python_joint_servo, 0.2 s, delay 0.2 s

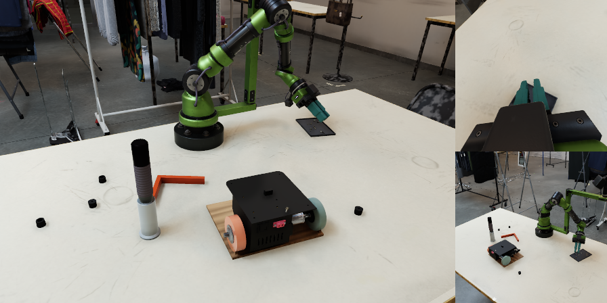R joints -57 43 43 121 -127 90 119, 146 416 66, 77 28 -57, 35 -94 0, 12. Camera 999 -427 557, -77 42 -49, 47 88 2
arm.servo_j([-0.991, 0.752, 0.756, 2.104, -2.220, 1.576, 2.081])
arm.gripper.move(0.012)

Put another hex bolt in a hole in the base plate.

arm.servo_j([-0.977, 0.870, 0.779, 2.086, -2.332, 1.681, 2.097])
